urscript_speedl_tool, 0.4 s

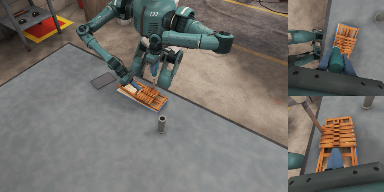R -34 895 823, 67 68 -30, -41 0 -91, 0. L 60 737 820, 1 100 0, -56 1 -83, 34. Base. Camera 1704, 0 76 65, 100 0 0

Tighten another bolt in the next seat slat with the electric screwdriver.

speedl(in_tool([0.000, 0.000, 0.000, 0.00, 0.00, 0.00]), a=5) # right
rq_move(254) # right
speedl(in_tool([0.001, 0.001, 0.011, 0.00, 0.00, 0.00]), a=5) # left
rq_move(255) # left
set_base([0.000, 0.000, 0.000])
